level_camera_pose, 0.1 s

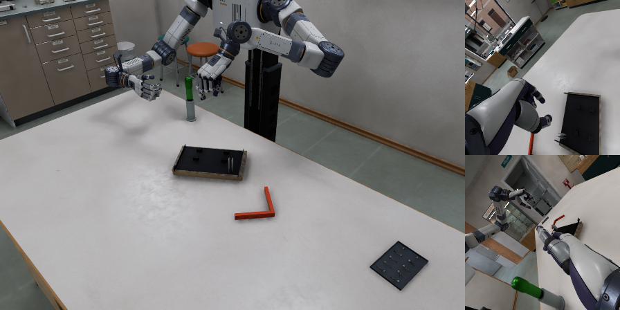R -303 642 1400, 96 10 25, 25 4 -97, 0, tips 64 96 80, 23 81 105, 5 84 111, -13 78 106, -32 68 91. L -77 539 1087, -1 100 0, 84 1 54, 16, tips 15 -25 124, 16 -69 125, 6 -43 74, -10 -40 66, -22 -39 59. Base. Camera 856, 0 59 81, 100 0 0
R424660600596510525525504403000t500500500i500500500m500500500r500500500l500500500 L481635522499600500584501554016t500500500i500500500m500500500r500500500l500500500 B500500500

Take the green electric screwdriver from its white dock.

R426663596596501529529500404000t501500499r499500500 L482630520500600500580500560016i499501500l500500499
